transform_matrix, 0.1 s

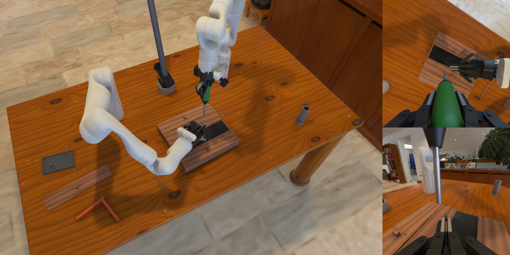R 415 8 886, -49 84 -24, 86 50 -1, 2. L 376 40 1075, 2 -2 -100, 50 -87 3, 38. Camera 1078 -391 1966, -51 27 -82, 45 89 1
right matrix: -0.116 0.865 -0.489 0.415 0.213 0.502 0.838 0.008 0.970 -0.006 -0.243 0.886; gripper: 0.002
left matrix: 0.867 0.498 0.015 0.376 0.498 -0.867 -0.024 0.040 0.001 0.029 -1.000 1.075; gripper: 0.038

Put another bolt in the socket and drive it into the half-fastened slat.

right matrix: -0.122 0.866 -0.484 0.406 0.209 0.499 0.841 0.023 0.970 0.001 -0.242 0.887; gripper: 0.000
left matrix: 0.867 0.498 0.016 0.376 0.499 -0.867 -0.024 0.040 0.001 0.029 -1.000 1.076; gripper: 0.000
